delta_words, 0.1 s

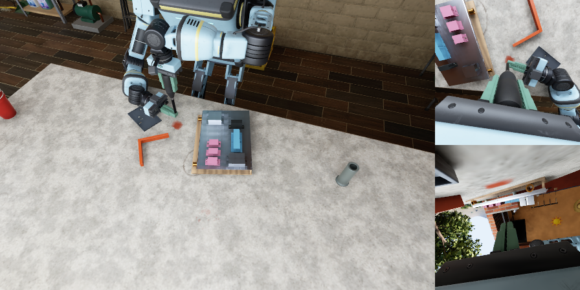R -211 776 740, 86 9 -50, 51 0 86, 2. L -202 622 736, -1 100 -1, -89 0 45, 37. Base. Camera 857, -3 81 59, 100 3 0

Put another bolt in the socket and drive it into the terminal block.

R up 1 tipaway 0 close 2 L ccw 2 close 10 B500500500
